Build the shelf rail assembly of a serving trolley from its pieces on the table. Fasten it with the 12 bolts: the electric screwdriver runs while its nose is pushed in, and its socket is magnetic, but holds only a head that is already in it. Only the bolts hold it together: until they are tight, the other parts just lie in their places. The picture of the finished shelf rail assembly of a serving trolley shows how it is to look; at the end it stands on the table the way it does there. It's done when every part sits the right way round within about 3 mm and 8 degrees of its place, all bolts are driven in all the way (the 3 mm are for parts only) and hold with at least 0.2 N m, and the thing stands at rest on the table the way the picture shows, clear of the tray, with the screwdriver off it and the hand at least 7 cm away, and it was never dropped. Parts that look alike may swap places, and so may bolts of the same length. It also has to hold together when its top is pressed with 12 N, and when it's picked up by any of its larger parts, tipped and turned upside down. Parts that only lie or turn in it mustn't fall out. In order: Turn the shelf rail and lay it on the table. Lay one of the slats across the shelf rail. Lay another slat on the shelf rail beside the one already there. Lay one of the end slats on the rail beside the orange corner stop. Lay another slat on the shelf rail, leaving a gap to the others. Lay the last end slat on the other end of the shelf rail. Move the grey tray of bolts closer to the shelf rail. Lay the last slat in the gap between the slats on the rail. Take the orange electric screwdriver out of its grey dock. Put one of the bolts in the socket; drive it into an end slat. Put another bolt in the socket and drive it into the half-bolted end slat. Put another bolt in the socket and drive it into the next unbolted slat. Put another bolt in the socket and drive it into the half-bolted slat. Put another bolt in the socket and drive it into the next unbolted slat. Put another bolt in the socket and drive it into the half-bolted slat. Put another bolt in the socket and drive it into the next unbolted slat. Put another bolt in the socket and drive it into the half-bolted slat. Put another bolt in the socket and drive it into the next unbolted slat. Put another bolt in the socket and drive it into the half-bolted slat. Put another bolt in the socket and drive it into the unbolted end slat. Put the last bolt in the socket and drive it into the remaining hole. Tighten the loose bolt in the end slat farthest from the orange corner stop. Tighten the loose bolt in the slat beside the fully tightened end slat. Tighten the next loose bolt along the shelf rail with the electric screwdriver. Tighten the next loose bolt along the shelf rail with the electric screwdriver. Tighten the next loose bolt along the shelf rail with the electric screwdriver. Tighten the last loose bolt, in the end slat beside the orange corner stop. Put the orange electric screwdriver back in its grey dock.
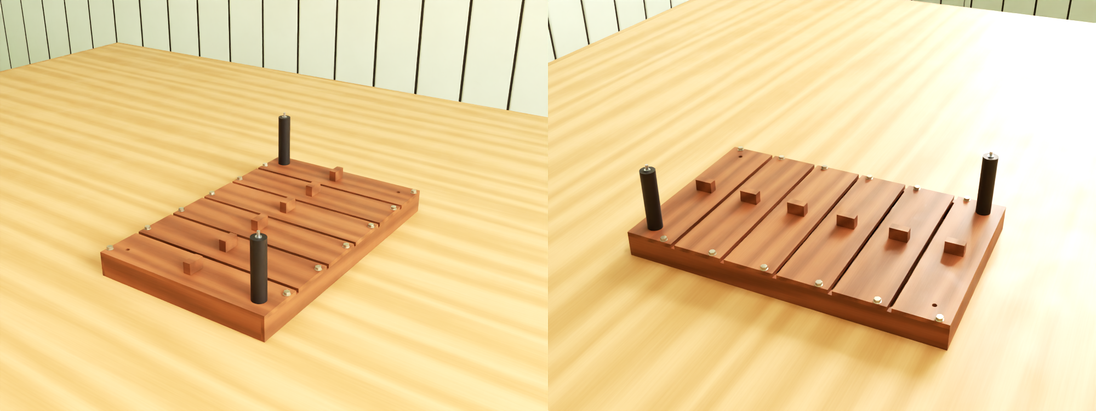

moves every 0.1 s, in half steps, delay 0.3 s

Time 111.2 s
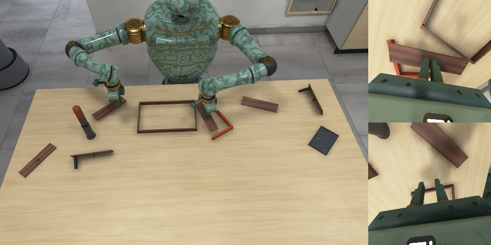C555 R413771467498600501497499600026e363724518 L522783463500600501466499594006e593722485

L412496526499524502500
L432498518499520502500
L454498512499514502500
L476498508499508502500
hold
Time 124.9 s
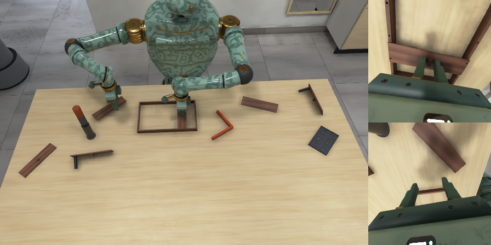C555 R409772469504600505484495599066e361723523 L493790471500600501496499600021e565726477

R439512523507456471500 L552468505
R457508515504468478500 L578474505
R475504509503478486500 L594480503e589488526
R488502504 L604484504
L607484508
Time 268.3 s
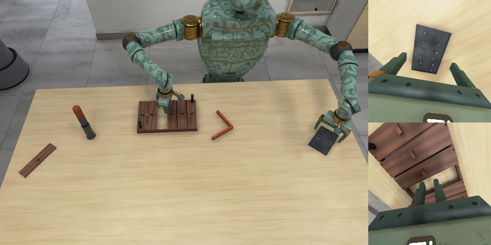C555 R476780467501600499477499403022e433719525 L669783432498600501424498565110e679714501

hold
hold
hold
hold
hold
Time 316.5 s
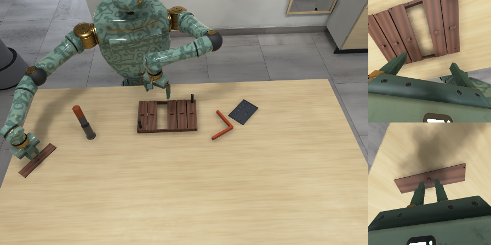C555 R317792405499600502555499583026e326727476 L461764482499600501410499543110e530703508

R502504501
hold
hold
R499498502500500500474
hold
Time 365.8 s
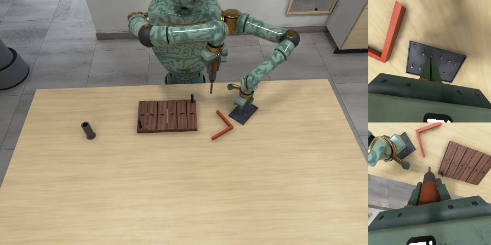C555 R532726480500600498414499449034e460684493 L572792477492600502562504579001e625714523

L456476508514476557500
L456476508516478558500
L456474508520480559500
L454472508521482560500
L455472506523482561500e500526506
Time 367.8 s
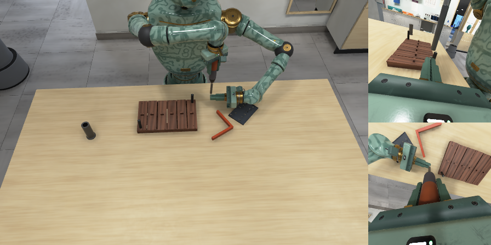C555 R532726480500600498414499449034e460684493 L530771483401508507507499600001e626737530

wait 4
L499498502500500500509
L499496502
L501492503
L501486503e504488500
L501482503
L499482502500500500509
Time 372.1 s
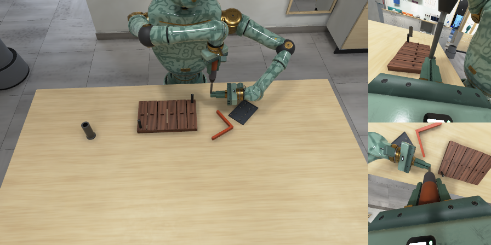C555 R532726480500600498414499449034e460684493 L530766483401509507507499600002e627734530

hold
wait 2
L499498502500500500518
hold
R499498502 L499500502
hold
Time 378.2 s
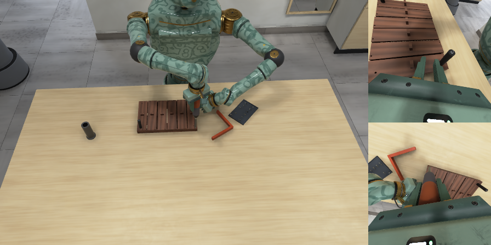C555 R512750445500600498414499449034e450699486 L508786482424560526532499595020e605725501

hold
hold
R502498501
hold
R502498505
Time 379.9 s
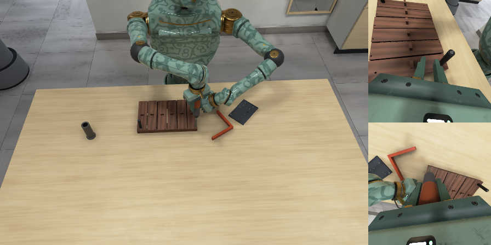C555 R513751446500600498414499449034e450700485 L508786482424560526532499595020e605725501

R500490500
R498492499
hold
R497498501
R499500502
R501500503
R502498501
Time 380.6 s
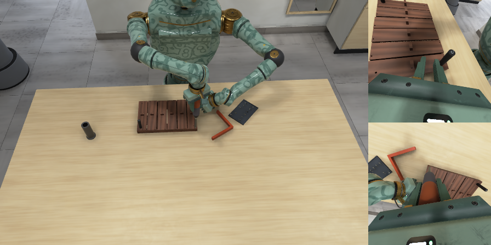C555 R513750445499600498414499449034e451699486 L508786482424560526532499595020e605725501

R501498503
R498500506e494508498
hold
R495498502
R498498499
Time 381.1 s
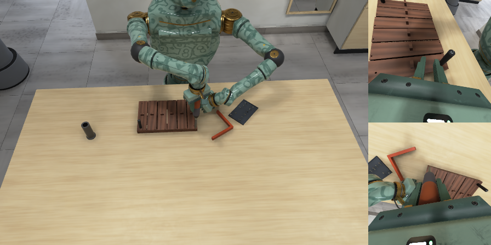C555 R513751445499600498414498449034e451700486 L508786482424560526532499595020e605725501

hold
R502498501
R501498503
hold
hold
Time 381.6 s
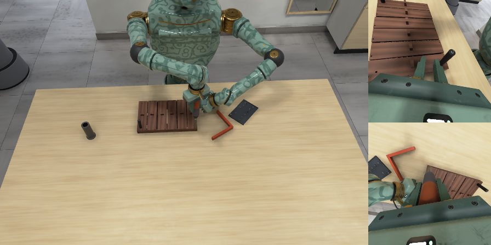C555 R512751445499600498414499449034e450701485 L508786482424560526532499595020e605724501

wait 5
R501498503
R503500503
R503502503
R501502503
R500502500
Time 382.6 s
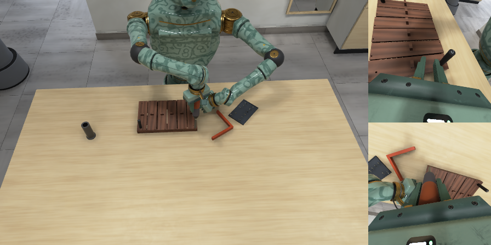C555 R512752446499600498414499449034e450701485 L508786482424560526532499595020e605724501

hold
hold
R503502503
R502500505
R500500506
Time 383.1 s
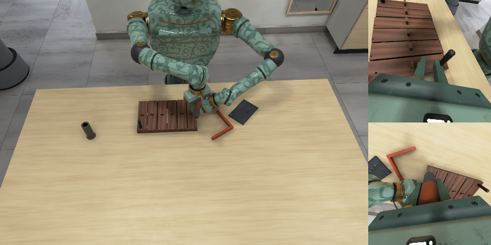C555 R513752446499600498414498449034e451701485 L508786482424560526532499595020e605724501

R496500505
R494500504
R493500502
R496500499
R497500497
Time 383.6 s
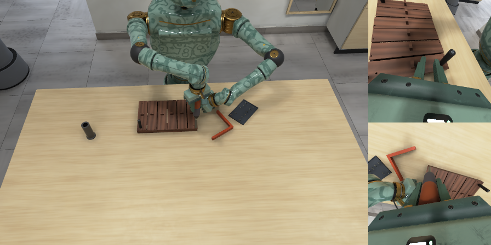C555 R513752446500600497414498449034e450701485 L508786482424560526532499595020e605725501

R501500496
R503500499
R506498502
R501498503
R497498503
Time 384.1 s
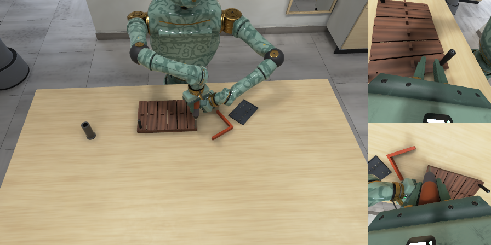C555 R512752446500600499414500449034e450701485 L508786482424560526532499595020e605724501

hold
R497498501
hold
hold
hold
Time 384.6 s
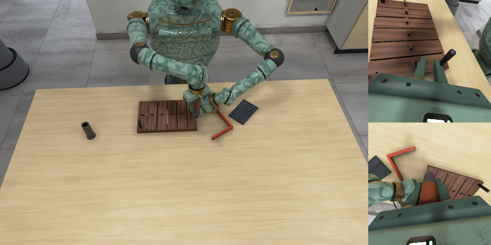C555 R512752446500600498414499449034e449701485 L507786482424560526532499595020e605724501

hold
R499500502
R499504502
R497510501
R498514499
R500514500
R500512500
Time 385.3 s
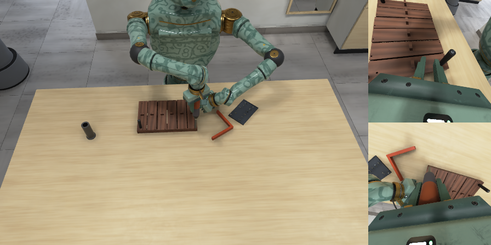C555 R512752446500600498414499449034e450701485 L508786482424560526532499595020e605724501

hold
hold
hold
hold
R500512500
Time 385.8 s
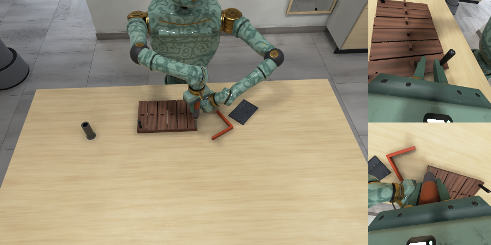C555 R512753446500600498414499449034e450702485 L508786482424560526532499595020e605725501

hold
hold
hold
hold
hold
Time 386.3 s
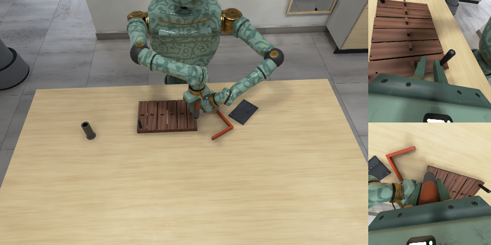C555 R513753446500600498414499449034e450702485 L507786482424560526532499595020e605725501

R498512499
hold
hold
hold
R500510500
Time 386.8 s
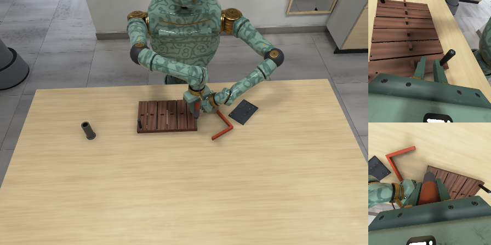C555 R512754446500600498414499449034e450702485 L508786482424560526532499595020e605724501

R500504500
R498498499
R498496499
R500496500
hold
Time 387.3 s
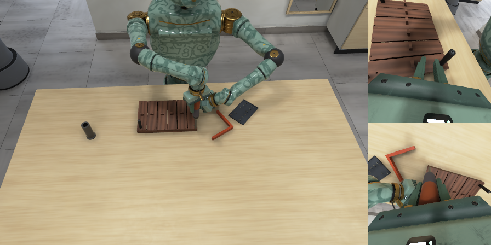C555 R513753446500600498414499449034e450702485 L508786482424560526532499595020e605725501

hold
hold
hold
hold
hold
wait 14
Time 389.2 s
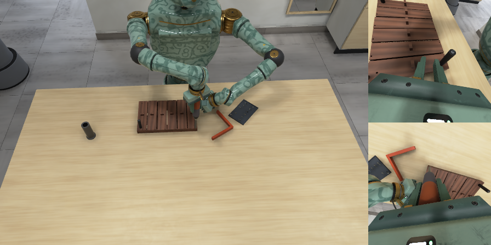C555 R513753446500600498414499449034e450702485 L508786482424560526532499595020e605724501

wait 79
L500500500
L498502499
L498504499
L498508499
L498512499
L500514500
L500512500
R499498502 L501512503
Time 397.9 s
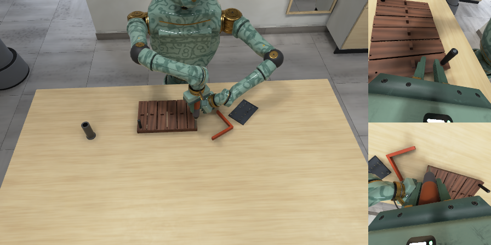C555 R513753446500600498414499449034e450702485 L507788482424560526532499595020e604725501

R500496500 L499514502
R500492500
R500486500
R500480500
R500476500
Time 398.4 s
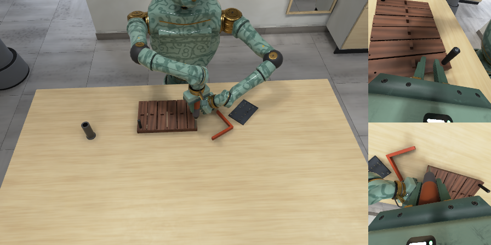C555 R513753446500600498414499449034e450702485 L507789481423559526532500595020e604727501

R500474500 L501512503
R498474499 L504508501
R498480499 L504502501
R501484503 L506490500
R503486508 L512474498e508472501
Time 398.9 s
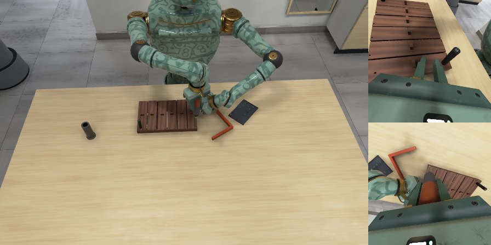C555 R513748446499600498414499449034e451699486 L507789481423558526532500595020e604727501

R509484516 L523462496504496495497
R514482525 L536464495511488487500
R517478533 L549474496521478480497
R519478538 L555488496530468473500
R519476540 L559498498537460467497
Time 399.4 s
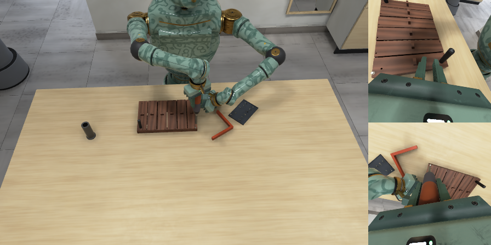C555 R514744448499600498414499449034e451697486 L511783480425561526530496595017e606722502

R521476540 L563506499541450462500
R522474543 L568510501542442459497
R524476544 L570510502542438459500e517470522
R522478543 L570510502540436458500e524492527
R519476544 L570510502536434458500e524500527
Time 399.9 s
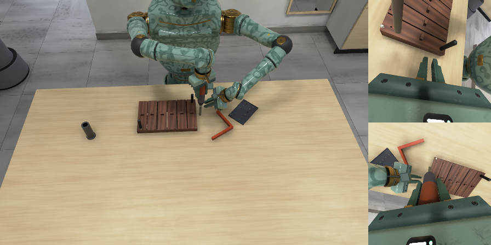C555 R519739457500600498414499449034e452693488 L525781479435573521489464593006e611710506

R518474546 L568512501533432461500e523500524
R520474547 L567512499528430462500e521502523
R522476543 L568514501525428463500e521504523
R522474543 L569510504523426464500e520504525
R521478540 L569510506518424464500
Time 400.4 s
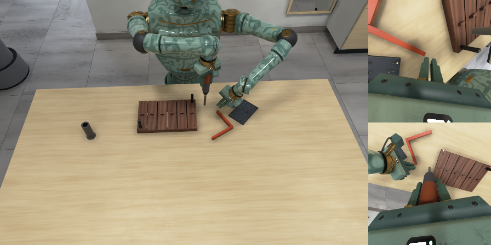C555 R525733469500600498414499449034e454689489 L542784478454588514427454551006e617706513

R520476536500498500500 L569508504514422465500e516500524
R516480530 L570512502511422468500e518510524
R511486521 L573512501508420469500
R506490511 L569510499505424472500
L560508500500430474500e512512518
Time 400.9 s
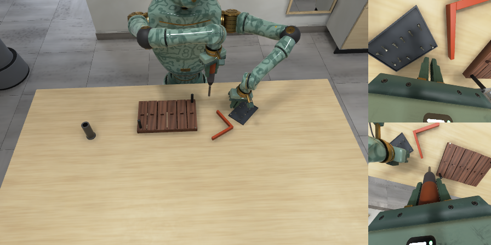C555 R530728479499600498414498448034e459686492 L560787477477597506404478482006e622707520

R499496502 L547506501498442478500
L532504500500460485500
L518500498499478491500
hold
hold
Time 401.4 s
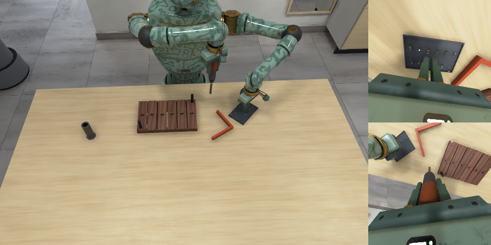C555 R532727481499600498415498448034e460685493 L577790475497600500430498428006e626709525

hold
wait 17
L501500503
L501504503500502500500
L499512502500504500500
L499518502500506500500
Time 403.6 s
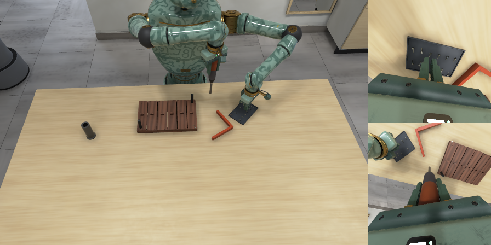C555 R532727481499600498415498448034e460685493 L578791475500600500435499424006e626709526

L499518502500506500500
L499516502498504499500
L499512502498502499500
L499508502
L499504502
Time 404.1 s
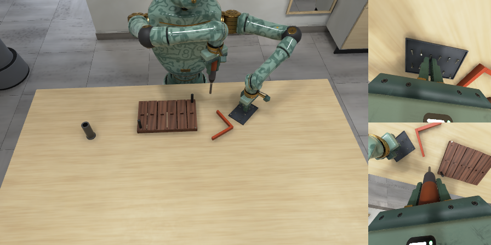C555 R532727481499600498415498448034e460685493 L578794475500600500432500427006e626711525

hold
L499500502
hold
L499500502500500500494
hold
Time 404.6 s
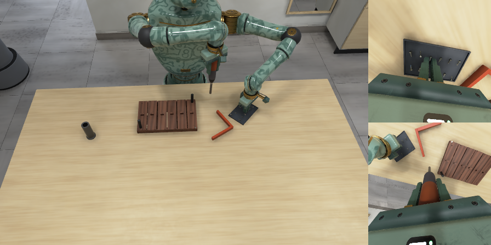C555 R532727481499600498415498448034e460685493 L578796475500600499431499427006e626711524

hold
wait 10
L500494500
L500488500500502500500
L496480500500508504500
L489476500500516511500
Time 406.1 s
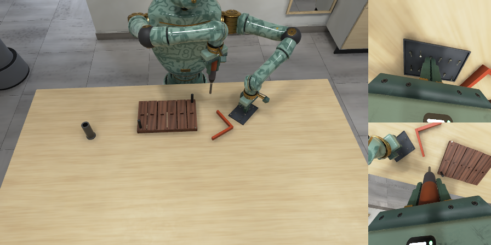C555 R532727481499600498415498448034e460685493 L578796475500600499431499427001e626712524

L481476499498528516500
L476478501497538525500
L469482503494552532500
L464484503489562539500
L460484504483564543500
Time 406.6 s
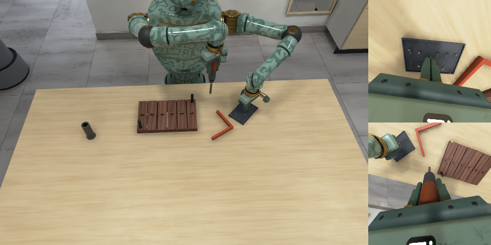C555 R532727481499600498415498448034e460685493 L576792475493600499423494436001e627711527

L457484505479562543500
L457482505472562543500
L459480505470560544500e505514515
L459480505465558544500
L461482506461554545500
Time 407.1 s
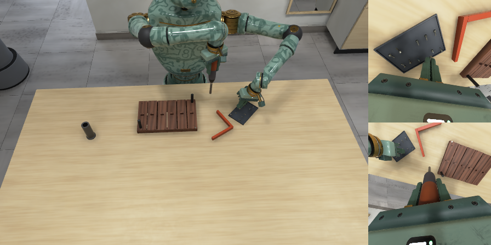C555 R532727481499600498415499448034e460685493 L566787477460592501409460485001e630714532

L464484505458548541500
L464482503456544541500
L464480503453540542500
L464478505448538544500
L464478503444536544500
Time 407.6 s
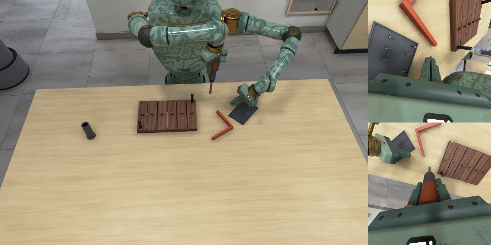C555 R532727481499600498415498448034e460685493 L556781480429570504438435545001e631719536

L464478503439532545500
L464476503439526545500
L464476505437522544500
L464480505443516540500e488532487
L464484503453510533500
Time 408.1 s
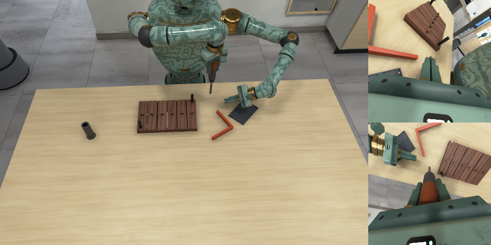C555 R532727481499600498415498448034e460685493 L548776481408540505485453587001e631727535

L462486504467506524500
L459490505480504513500
L457492505
L462494504497500501500
L470496505
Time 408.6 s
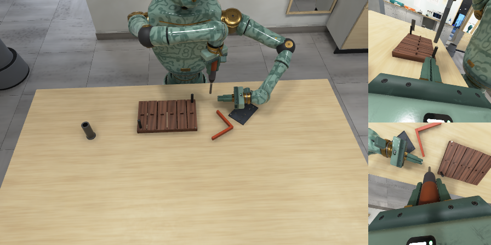C555 R532727481499600498415498448034e460685493 L539772482401511507506495600001e628735533

L481496505
L490498503
hold
hold
hold
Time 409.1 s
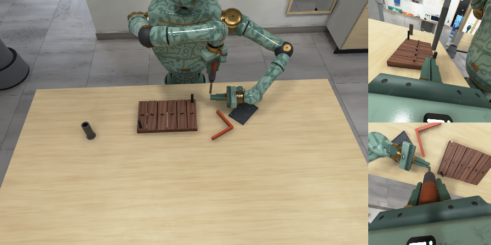C555 R532727481499600498415498448034e460685493 L530771483401508507507499600001e626737530

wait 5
L499496502500500500509
L497494501
L497492501
L499488504
L499484504
L499484502500500500509
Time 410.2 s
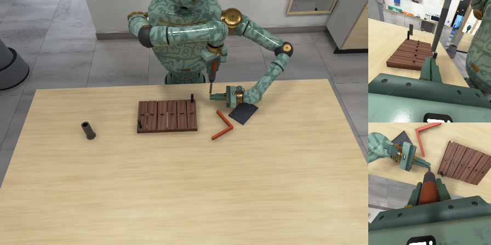C555 R532727481499600498415498448034e460685493 L530771483401508507507499600002e626737530

L497486501
L500486500
L500486500
L500484500
L499486502
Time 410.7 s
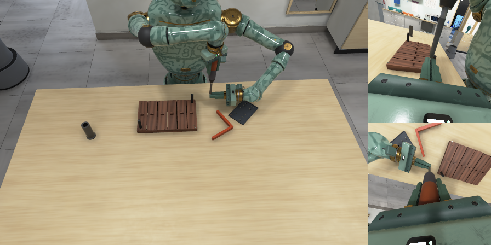C555 R532727481499600498415498448034e460685493 L530768484401508507507499600002e626736530

L500486500
hold
L499492502
L499494504
L499500504
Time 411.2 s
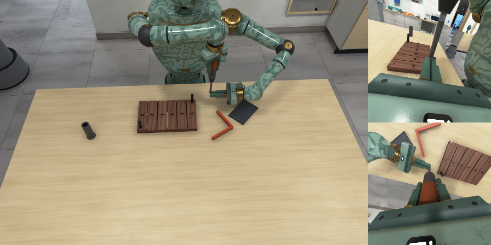C555 R532726481499600498414498448034e460684493 L530765483401509507507499600003e627735531

L499504502
L499504502
hold
hold
L502498501
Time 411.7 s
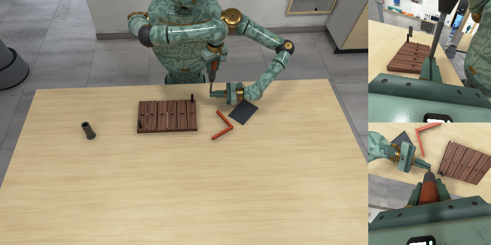C555 R532726481499600498415498448034e460684493 L530766484401509507507499600003e627735531

hold
hold
L499498502
hold
hold
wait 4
